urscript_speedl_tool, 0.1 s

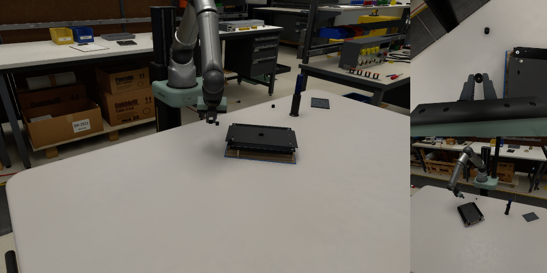R 27 474 1073, -2 85 52, 100 2 0, 16. Base. Camera 576, 0 46 89, 100 -1 0

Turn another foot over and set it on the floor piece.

speedl(in_tool([0.065, 0.197, 0.043, -0.29, 0.55, 0.38]), a=5)
rq_move(255)
set_base([0.000, 0.000, 0.00])
